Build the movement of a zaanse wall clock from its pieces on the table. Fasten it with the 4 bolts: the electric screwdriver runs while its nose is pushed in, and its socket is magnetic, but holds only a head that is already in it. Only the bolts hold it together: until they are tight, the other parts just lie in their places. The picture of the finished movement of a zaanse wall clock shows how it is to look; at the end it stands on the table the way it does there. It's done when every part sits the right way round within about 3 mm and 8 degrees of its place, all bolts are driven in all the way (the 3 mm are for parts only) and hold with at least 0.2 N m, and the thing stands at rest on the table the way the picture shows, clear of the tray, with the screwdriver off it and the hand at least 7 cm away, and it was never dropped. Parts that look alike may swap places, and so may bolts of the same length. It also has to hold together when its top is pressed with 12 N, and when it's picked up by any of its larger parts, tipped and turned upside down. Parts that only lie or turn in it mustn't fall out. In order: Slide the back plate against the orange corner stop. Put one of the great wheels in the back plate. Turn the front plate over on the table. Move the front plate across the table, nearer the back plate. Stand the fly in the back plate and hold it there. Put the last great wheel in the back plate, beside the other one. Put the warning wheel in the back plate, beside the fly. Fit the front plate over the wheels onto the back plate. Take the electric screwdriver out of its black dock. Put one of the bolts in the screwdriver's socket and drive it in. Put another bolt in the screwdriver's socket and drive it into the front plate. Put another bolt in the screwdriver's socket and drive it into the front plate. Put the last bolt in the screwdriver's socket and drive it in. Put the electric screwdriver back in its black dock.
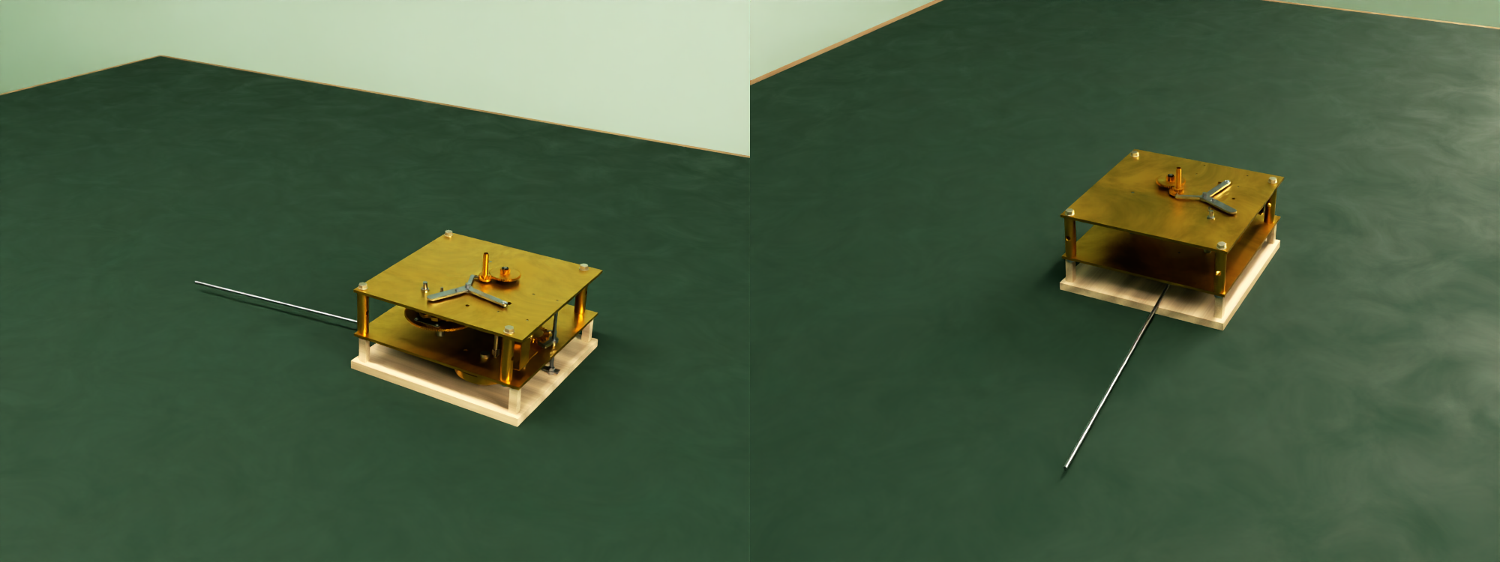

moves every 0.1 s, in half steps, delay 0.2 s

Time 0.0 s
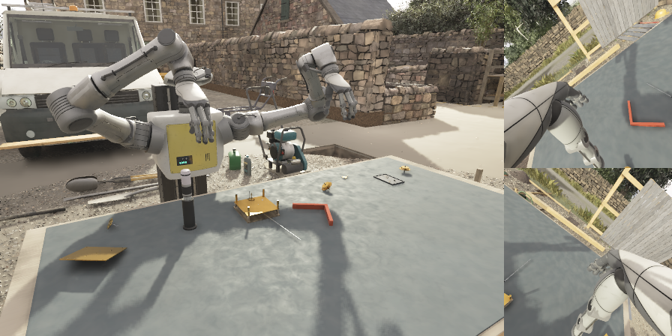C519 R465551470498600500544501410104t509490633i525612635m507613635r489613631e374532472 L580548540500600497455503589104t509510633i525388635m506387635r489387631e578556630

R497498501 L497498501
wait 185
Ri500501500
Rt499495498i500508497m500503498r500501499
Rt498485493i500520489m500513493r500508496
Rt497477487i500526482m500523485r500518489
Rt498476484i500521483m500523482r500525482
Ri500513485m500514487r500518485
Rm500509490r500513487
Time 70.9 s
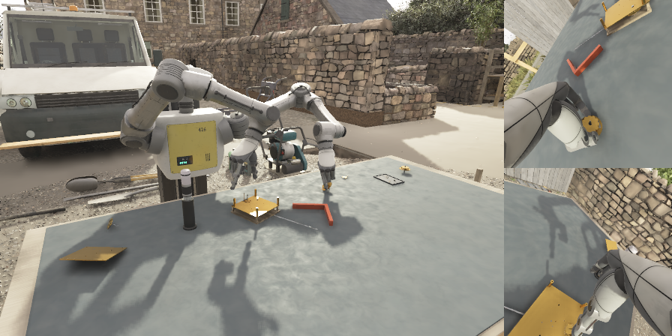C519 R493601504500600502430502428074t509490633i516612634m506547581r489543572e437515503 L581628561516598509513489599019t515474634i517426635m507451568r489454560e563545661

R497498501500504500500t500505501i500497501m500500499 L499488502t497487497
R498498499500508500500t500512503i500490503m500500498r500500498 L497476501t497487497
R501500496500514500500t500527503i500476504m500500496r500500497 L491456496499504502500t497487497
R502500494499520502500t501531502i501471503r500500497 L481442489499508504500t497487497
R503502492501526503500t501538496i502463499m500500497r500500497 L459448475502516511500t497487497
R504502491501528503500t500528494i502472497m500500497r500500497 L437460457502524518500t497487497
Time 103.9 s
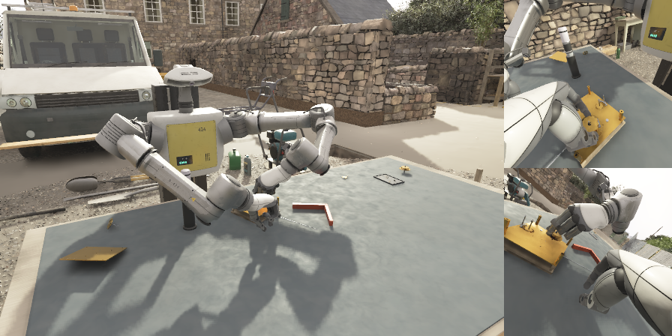C519 R514625473524596513577473558003t516536634i517564636m507547580r489543571e406551469 L509621514482591537589499545019t515474634i517427635m507451568r489454560e575560583

Li500499500
Lt500501500i500499500
L499500502t500501500i500499500
Lt500502500i500498500
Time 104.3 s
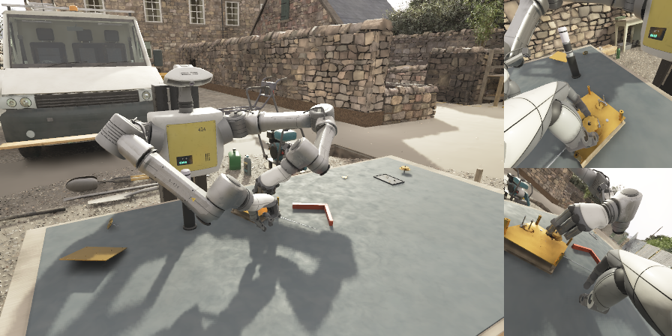C519 R514625473524596513577473558003t516536634i517564636m507547580r489543571e406551469 L509621514482591537589499545021t514475634i516425635m507451568r489454560e575560583

Lt499506500i500494500m500501502r500501502
Lt499509500i500491500m500501506r500501505
Li499491500r500501506
Lt499502500i499496500m500500507r500501506
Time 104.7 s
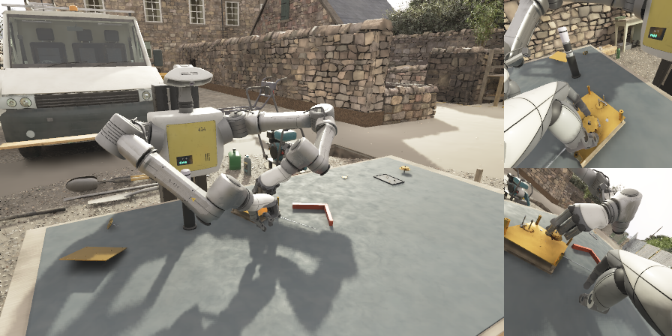C519 R514625473524596513577473558003t516536634i517564636m507547580r489543571e406551469 L509621514482591537589499545024t514477634i517423635m507451568r489454561e575560583

Lt500499500i499500500m500500506r500501505
Li500502500m500501505r500501505
Lm500501503
Lm500500502
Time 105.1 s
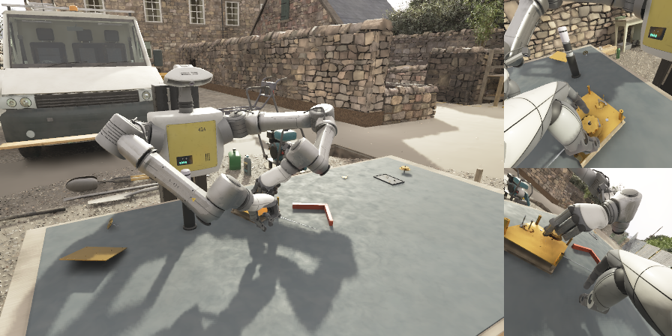C519 R514625473524596513577473558003t516536634i517564636m507547580r489543571e406551469 L509621514482591537589499545033t513483634i516415635m507452577r489456568e575560583

Lm500500501
hold
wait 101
R499484502 L497494501
R499466502 L497486501
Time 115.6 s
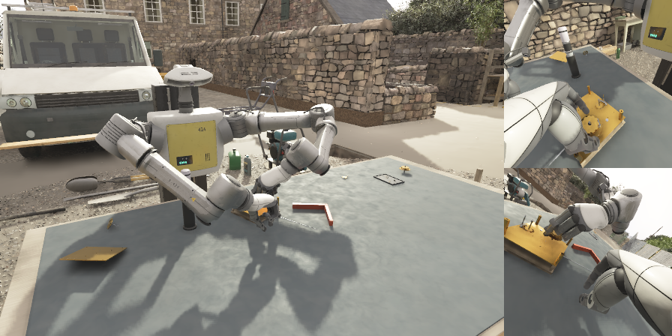C519 R514625473524596513577473558003t516536634i517564636m507547580r489543571e406551469 L509621514482591537589499545032t513482634i516416635m507453580r489456571e575560583

R497452501 L496470502
R496450502 L496456502
R496464502 L499440502
R497484501 L500428500
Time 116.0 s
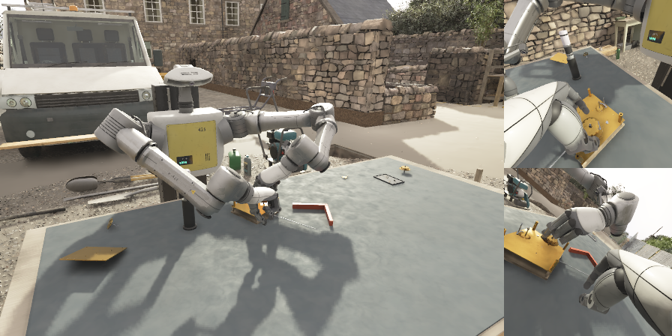C519 R514618473524596513577473558003t516536634i517564636m507547580r489543571e406547470 L509617514482591536589499545032t513482634i516416635m507453580r489456571e575559583

L500418500
L500412500
L499408502
L496404502
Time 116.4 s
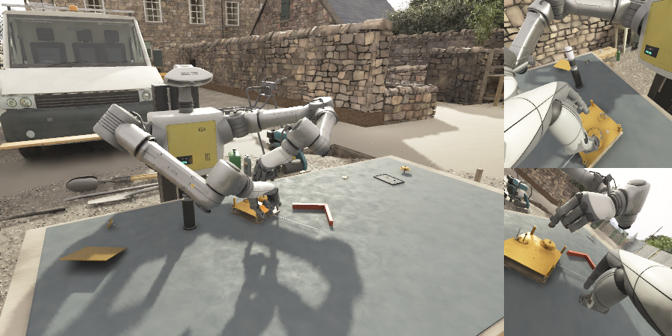C519 R514615473524596513577473558003t516536634i517564636m507547580r489543571e405544470 L510601514482592536589499545032t513482634i516416635m507453580r489456571e575552585

L496404502
L497404501
L497410501
L497420501
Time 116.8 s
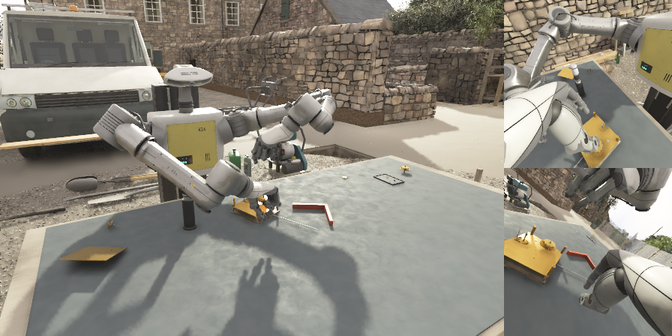C519 R514615473524596513577473558003t516536634i517564636m507547580r489543571e405544470 L510581514482592536589499545032t513482634i516416635m507453580r489456571e573544586

L497440501
L497460501
L497478501
hold
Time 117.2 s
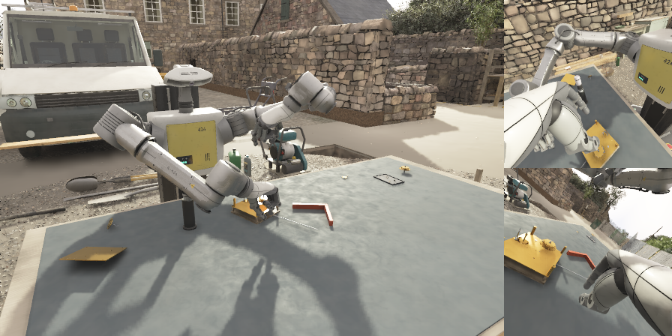C519 R514615473524596513577473558003t516536634i517564636m507547580r489543571e405544470 L510567514482592536589499545032t513482634i516416635m507453580r489456571e570538585

hold
hold
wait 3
B496493500
B489481500
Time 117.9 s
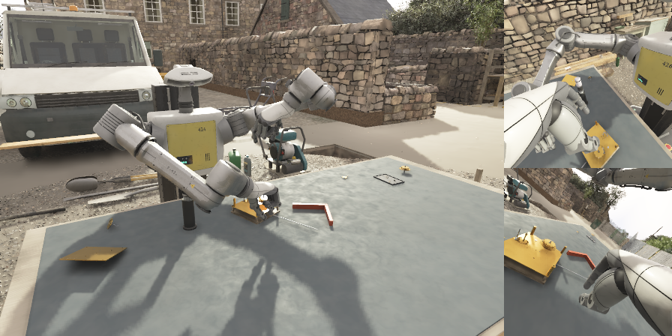C519 R514615473524596513577473558003t516536634i517564636m507547580r489543571e405544470 L509565514482591537589499545032t513482634i516416635m507453580r489456571e570537585

B482467500
B477457500
B474452501
B474453501
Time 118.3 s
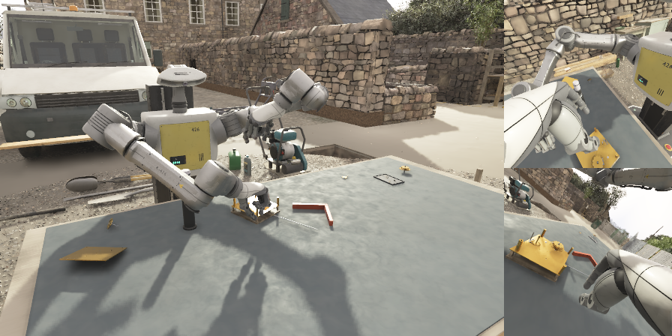C519 R503615474524596513577473558003t516536634i517564636m507547580r489543571e396544470 L499565515482591536589499545032t513482634i516416635m507453580r489456571e561537585

B477459500
B483470500
B491483500
B497491500
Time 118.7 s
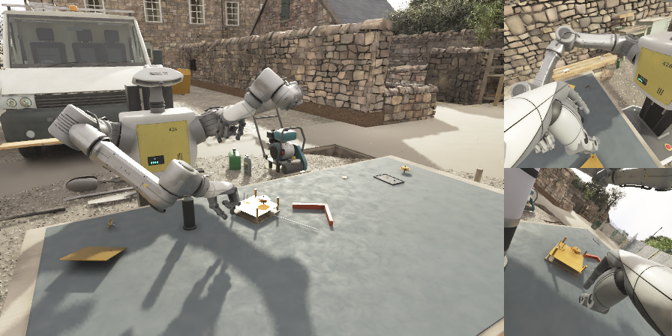C519 R481614474524596513577473558003t516536634i517564636m507547580r489543571e375544471 L476565515483591537589499545032t513482634i516416635m507453580r489456571e539537586

B500488500
B500476500
B500463501
B500452501
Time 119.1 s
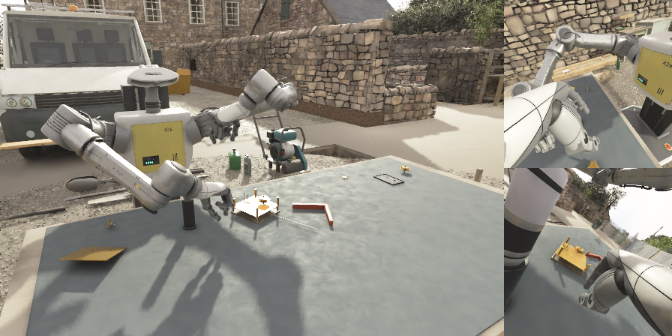C519 R477615473523596513577473558003t516536634i517564636m507547580r489543571e368545470 L473565514482591536589500546032t513482634i516416635m507453580r489456571e533537585

B500444501
B500438501
B501435501
B501435501
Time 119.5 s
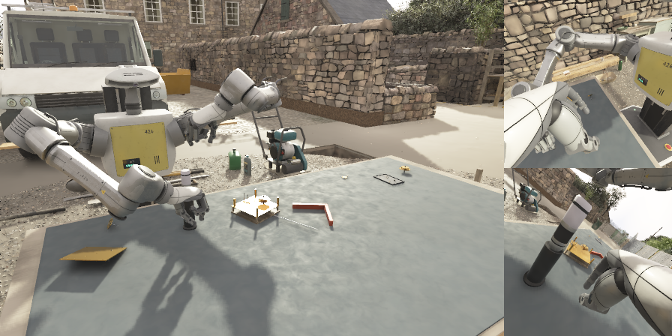C519 R457615463524596513577473558003t516536634i517564636m507547580r489543571e351544461 L452565504482591536589499546032t513482634i516416635m507453580r489456571e515537576

B500437501
B500441501
B500449501
B500459501
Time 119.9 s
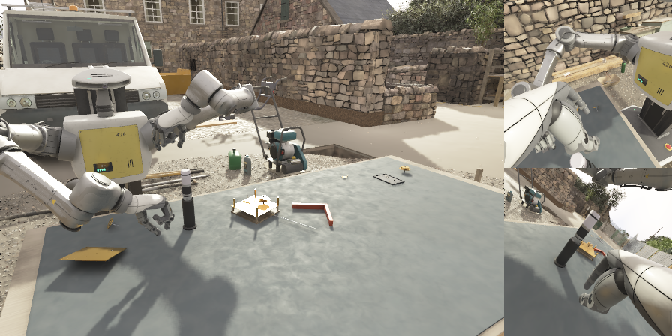C519 R434615451524596513577473558003t516536634i517564636m507547580r489543571e328544448 L429565492482591536589499546032t513482634i516416635m507453580r489456571e492537564

B500470501
B500482500
hold
hold
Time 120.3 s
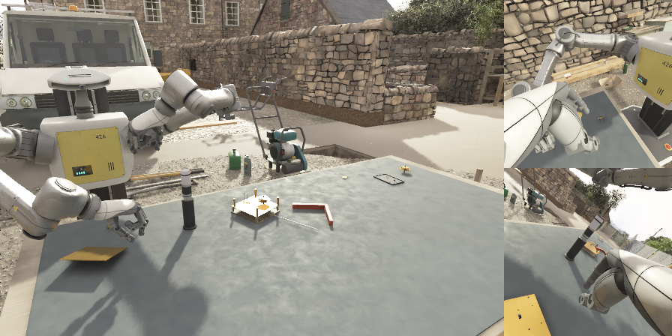C519 R419615444524596514576473558003t516536634i517564636m507547580r489543571e312544440 L415565484482591537589499546032t513482634i516416635m507453580r489456571e476537556

hold
hold
hold
L494498501
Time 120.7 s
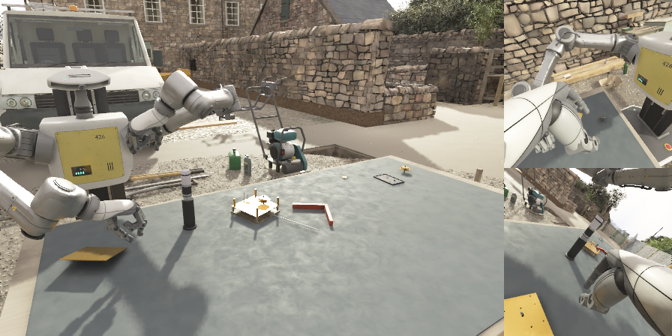C519 R419615444524596513576473559003t516536634i517564636m507547580r489543571e311544439 L415565484482591536589499546032t513482634i516416635m507453580r489456571e474537555

hold
R499498502
hold
hold
hold
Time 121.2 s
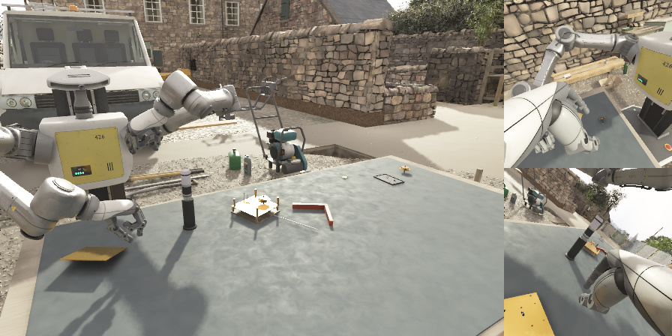C519 R419615443524596513576473558003t516536634i517564636m507547580r489543571e311544439 L414565484482591536589499546032t513482634i516416635m507453580r489456571e474537555

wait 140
R494496501498498499500t500499500i500502500 L501498503
R491492499498492496500 L509496508
R482486495497484491500t499497500i499503500 L523494516
R470480491495474487500t499497500i499504500 L542492524
R459474489493464483500 L558490533
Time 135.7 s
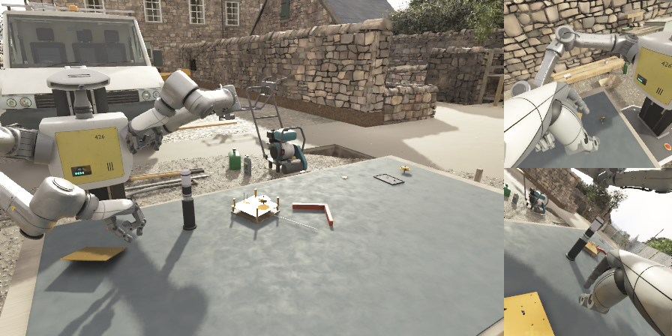C519 R419614443525596513575473561004t516536634i517565636m507547580r489543571e310544439 L415565485482591536589499546032t513482634i516416635m507453580r489456571e474537556

R454472485493458478500t500497500i500504500 L569490541
R451476486494454477500 L576492545
R450482485495454475500 L576496548
R450488485497456476500 L576500548
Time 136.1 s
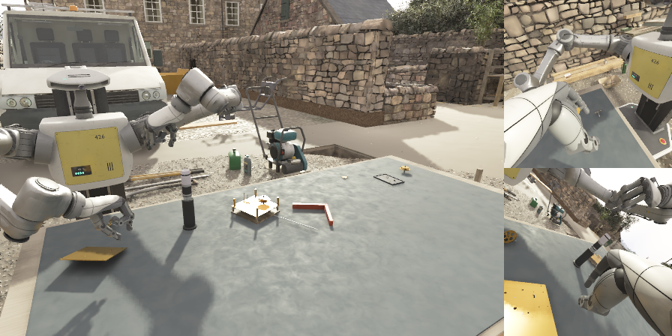C519 R411609441533593515554468578009t516532634i516569635m507547580r489543571e306547437 L427563491482592536589499547032t513482634i516416635m507453580r489456571e477538564

R453490484499458477500 L577504546
R462494488501466481500 L579510545
R474496492501476488500 L577516543
R486498495502486494500 L577520543
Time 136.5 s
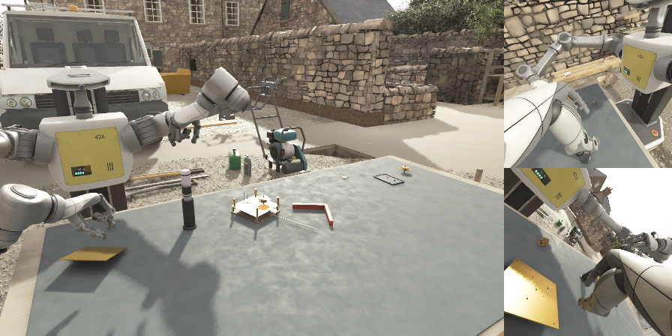C519 R400606438544587525521464591012t515531634i517571635m507547580r489543571e303553435 L444564501481592536588500547032t513482634i516416635m507453580r489456571e479540575

R494498498501494498500 L576522545e503508527
L571524544
L562526540
L547522530
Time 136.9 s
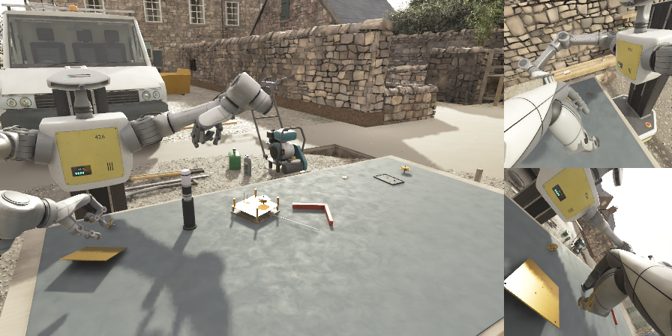C519 R397605437546583531507462592012t515531634i517571635m507547580r489543571e304556435 L461568510481591536588500547032t513482634i516416635m507453580r489456571e480543583

L531512522
L515504513
R496498502
hold
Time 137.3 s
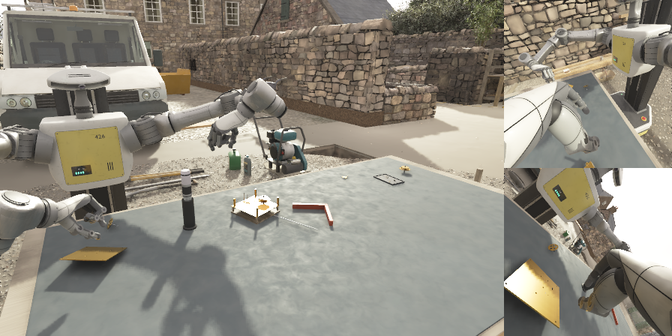C519 R397605437545584531508462592012t515531634i517571635m507547580r489543571e304555435 L472573517481591536589500547032t513482634i516416635m507453580r489456571e481544588

L497498501
hold
hold
L497498501
hold
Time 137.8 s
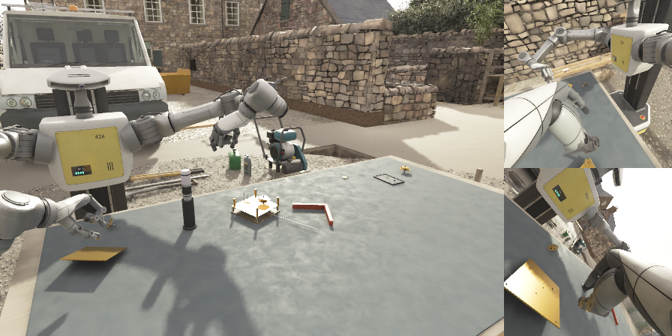C519 R397605437545584531508462592012t515531634i517571635m507547580r489543571e304555435 L473573518482591536589499546032t513482634i516416635m507453580r489456571e481545588

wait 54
R496500499503500499500
R488504492506500499500
R479512478516498499500
R464524461527498499500
R458536449536500498500
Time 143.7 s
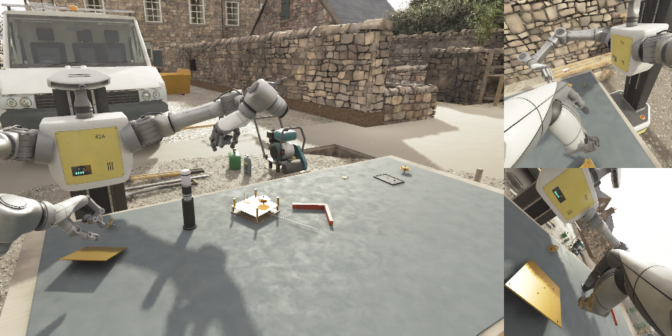C519 R396606436546582533507459591012t515531634i517571635m507547580r489543571e304557435 L473573518482591536589499546032t513482634i516416635m507453580r489456571e481545588

R456546448536500498500
R463552462528500498500
R479556488516500499500
R493550510
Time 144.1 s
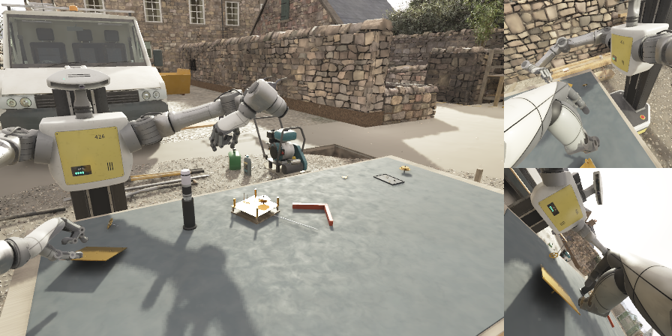C519 R387613426547571552506438578012t515531634i517571635m507547580r489543571e308574434 L473573518482591536589499546032t513482634i516416635m507453580r489456571e481545588

R499532523e502510501
R498516528
R498508528
R497506525
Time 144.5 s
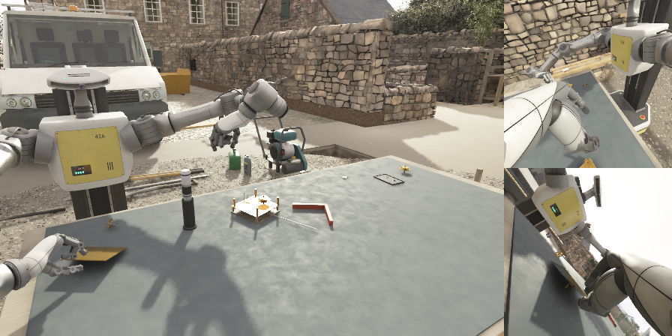C519 R386622427547569556506435576012t515531634i517571635m507547580r489543571e310583436 L473573518482591536589499546032t513482634i516416635m507453580r489456571e481544588

R496502517
R496500512
hold
hold
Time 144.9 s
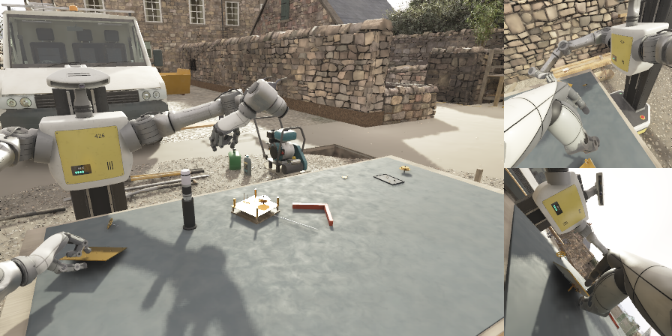C519 R386623432547569555506435576012t515531634i517571635m507547580r489543571e306580434 L473573518482591536589499546032t513482634i516416635m507453580r489456571e481544588

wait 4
Rt501503500i500496500
Rt501505500i500495500
Ri500495500
Rt500504500i500495500
Rt500503500i500495500
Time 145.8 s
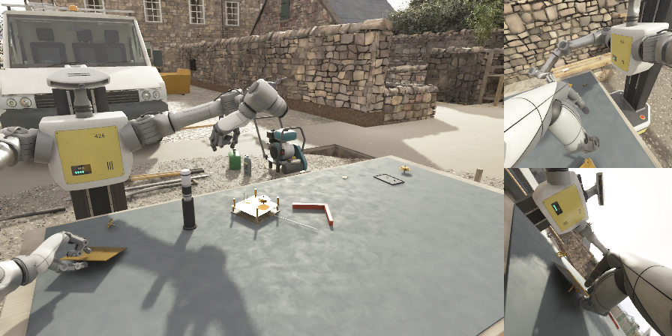C519 R386623432547569555506435576008t516533634i517568636m507547580r489543571e305580434 L473573518482591536589499546032t513482634i516416635m507453580r489456571e481544588

Rt501503500i501495500
Rt501503500i501494500
Rt500501500i501494500
Rt500499500i501494500
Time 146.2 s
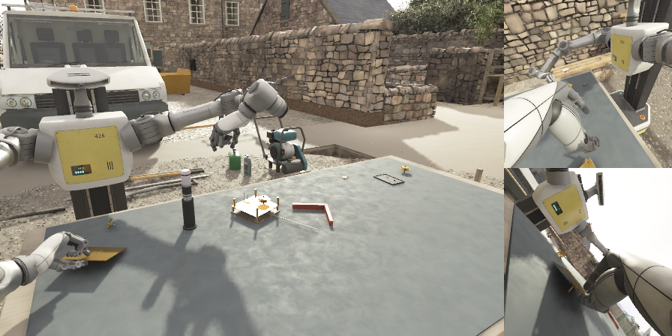C519 R386623432547569555506435576001t516537634i517562636m507547580r489543571e305580434 L473573518482591536589499546032t513482634i516416635m507453580r489456571e481544588

Rt500505499i500495498
Rt501513496i502489495m500500497r500500497
Rt502521492i503484492
Rt502521492m500500496r500500497
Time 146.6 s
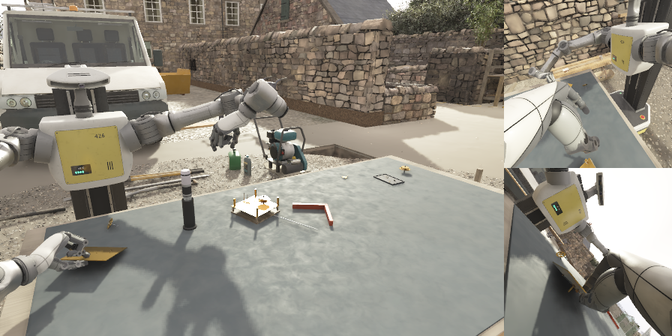C519 R386623432547569555506435576000t516537634i518556636m507547580r489543571e305580434 L473573518482591536589499546032t513482634i516416635m507453580r489456571e481544588

Rt502520493m500500497r500500497
Rt501517494i502483492m500500497r500500497
Rt501516494m500500497r500500497
Rt501516494i503482492m500500497r500501497
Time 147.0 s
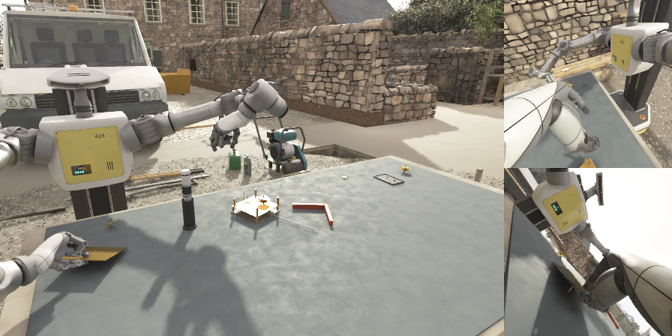C519 R386623432547569556506435576000t517541633i519557635m507547576r489543568e305580434 L473573518482591536589499546032t513482634i516416635m507453580r489456571e481544588

Rt501516494m500500497r500501497
Rt501516494m500500497r500501497
Rt501516494m500500497e505522503
Rt501516494m500500497r500501498e502540504
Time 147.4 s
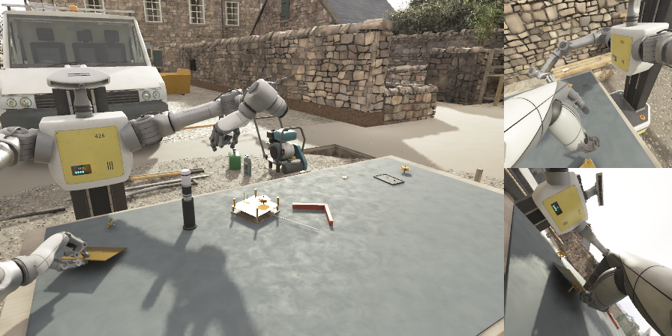C519 R386623432547569556506435576000t517541633i518557635m507547572r489544564e305580434 L473573518482591536589499546032t513482634i516416635m507453580r489456571e481544588

Rt501516494m500501498e501546506
Rt501516494m500501498r500502499e504548508
R499498502500500500500t501516494m500501499e507546507
Rt501516494e510544510
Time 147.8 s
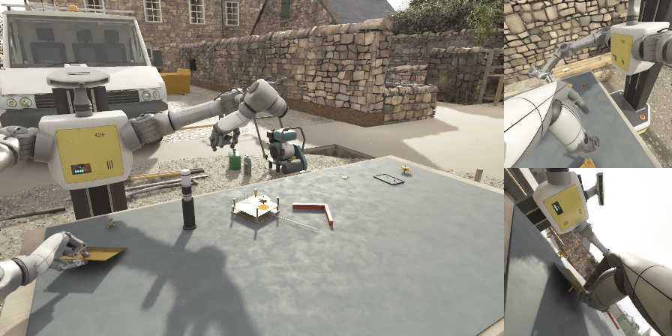C519 R386623432547569556506435576000t517541633i518557635m507548569r489545561e304586435 L473573518482591536589499546032t513482634i516416635m507453580r489456571e481543588

Rt501516494e514542512
Rt501516494i503483492e515536513
R495494507494500501500t501516494
R496484509490500500500t501516494
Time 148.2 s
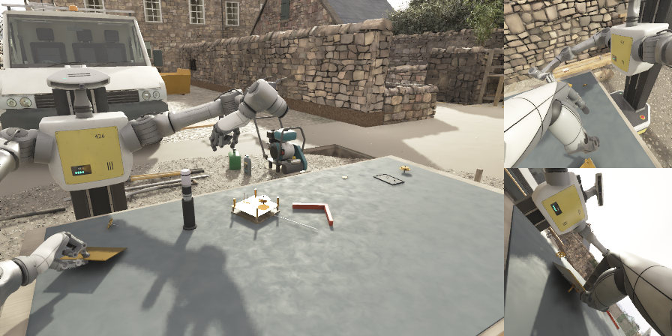C519 R387623432547569556506435575000t517541633i518556635m507549568r489547560e304594436 L473573518482591536589499546032t513482634i516416635m507453580r489456571e481544588

R495466518480500501500t501517494
R495452528470500501500t501516494
R497444544462500503500t501516494
R499442555457500502500t501516494e449438486
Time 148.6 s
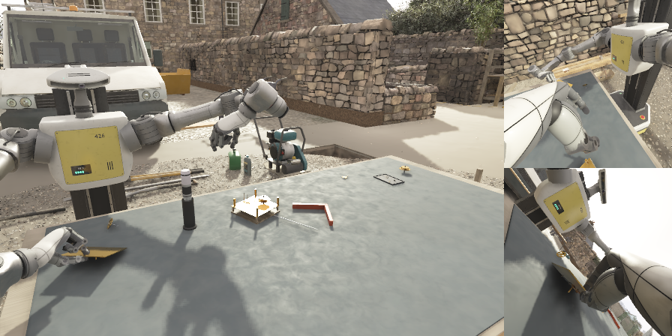C519 R386621433546573550507440580000t517541633i518556635m507549568r489547560e300593435 L473573518482591536589499546032t513482634i516416635m507453580r489456571e481544588

R498446562456500501500t501516494i503485493
R498454569456500501500t501516494
R499464575456500501500t501516494
R501472576457498502500t501516494
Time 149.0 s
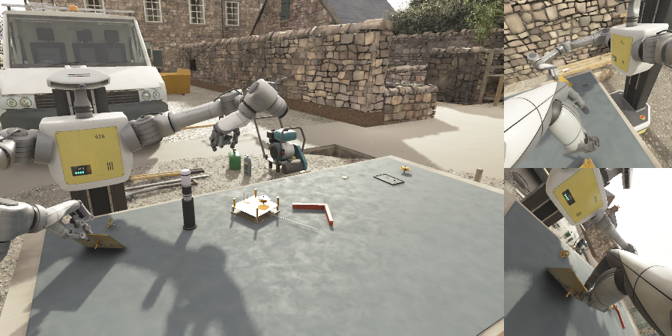C519 R387611443545586526508467594000t517542633i519555634m507549568r489547560e288580432 L473573518482591536589499546032t513482634i516416635m507453580r489456571e481545588

R500472563464498502500t501516494i500485493
R501468544473500501500t501515494
R509468511486500500500t501515495i500484493
R519474479496498499500t501515494i501485493
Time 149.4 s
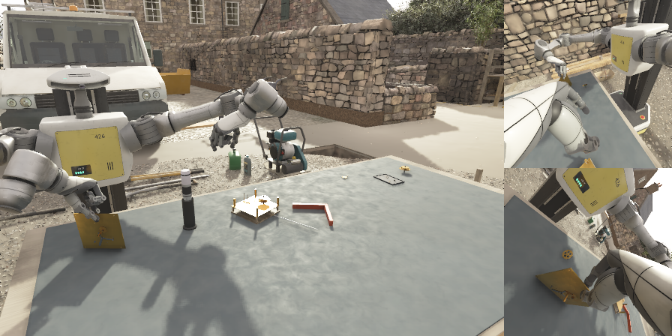C519 R387606457543590499508498600000t517543633i521555634m507549568r489547560e285566432 L473573518482591536589499546032t513482634i516416635m507453580r489456571e481544588

R531484456t501514495i501484493
R537492443t501515494
R541498441t502516494i500484493
R541498441t502516494
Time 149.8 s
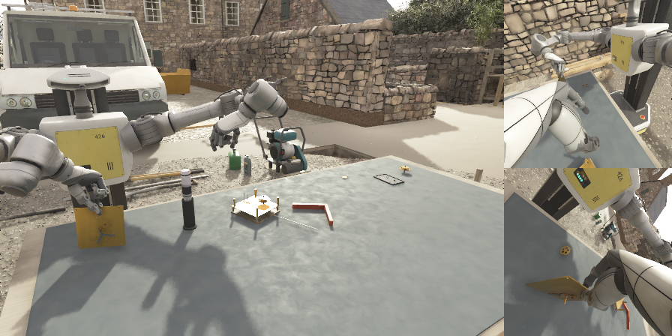C519 R392601454543590493507504600000t517543633i521555635m507549568r489547560e289561433 L473573518482591536589499546032t513482634i516416635m507453580r489456571e481544588

R538502446t502516494
R533506455t502516494
R522516479491500499500t502516494
R510526507483500500500t502516494
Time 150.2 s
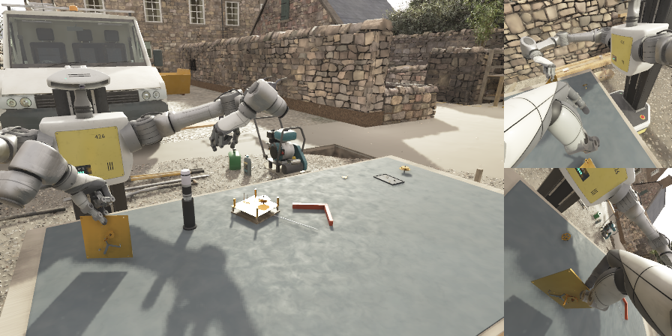C519 R401602441543590494507504600000t517542633i518554635m507549568r489547560e300563433 L473573518482591536589499546032t513482634i516416635m507453580r489456571e481544588

R503524538470500501500t502517493
R500516560461500500500t502517493
R498516569456500501500t502517493
R498524569456500501500t502516494
